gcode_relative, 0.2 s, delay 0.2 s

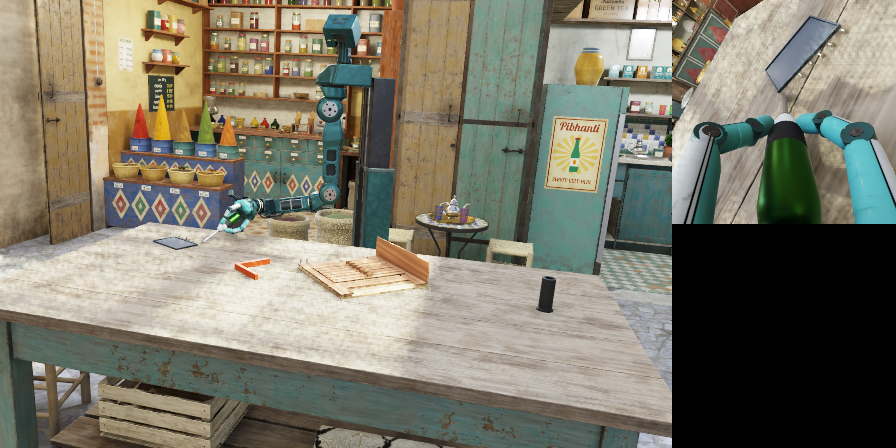R 493 124 57, 71 54 -44, -19 -46 -87, 25, tips 0 -19 151, 19 11 151, -18 11 151. Base. Camera 468 2332 605, -18 -96 -23, -98 17 5

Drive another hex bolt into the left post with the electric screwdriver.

G91 G1 X-1.5 Y-1.7 Z-0.2 A0.0 B0.0 C0.0 S10.5
